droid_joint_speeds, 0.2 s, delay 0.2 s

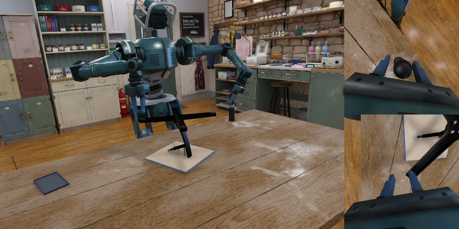R joints 66 64 -67 111 -99 95 -75, 419 -307 240, 0 0 -100, 87 49 0, 36. L joints 94 87 -123 104 -74 77 50, 273 413 140, -34 -29 -90, -64 77 -1, 60. Torso joints 463. Base. Camera 1441 -706 515, -84 47 -27, 50 86 -6

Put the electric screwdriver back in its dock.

[0.00, 0.00, 0.00, 0.00, 0.00, 0.00, 0.00, 0.67, 0.07, 0.08, 0.08, 0.07, -0.01, 0.15, 0.05, 0.45, 0.000, 0.000, 0.000, 0.00]
